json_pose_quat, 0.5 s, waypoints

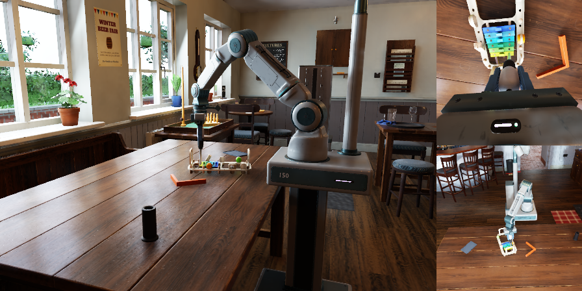R -144 -521 172, 0 0 -100, 95 30 0, 34. Base. Camera 1313 99 444, -92 -33 -19, -34 94 0
{"arm": {"position": [-0.144, -0.521, 0.172], "rotation": [0.002, 0.590, 0.807, 0.000], "gripper": 0.034}, "base": [0.000, 0.000, 0.000]}

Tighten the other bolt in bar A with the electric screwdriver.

{"arm": {"position": [-0.145, -0.521, 0.167], "rotation": [0.001, 0.590, 0.807, 0.002], "gripper": 0.000}}
